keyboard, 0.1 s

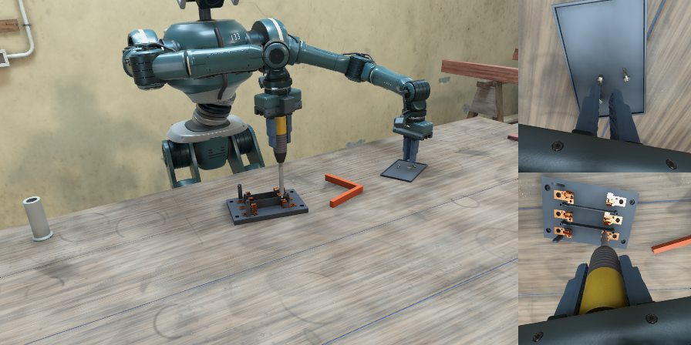R 32 331 963, 0 100 0, 81 0 58, 35. L 443 489 1186, -1 100 0, -52 0 86, 13. Base. Camera 529, -2 40 92, 100 6 0

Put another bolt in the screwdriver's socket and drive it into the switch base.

R> f5 x14
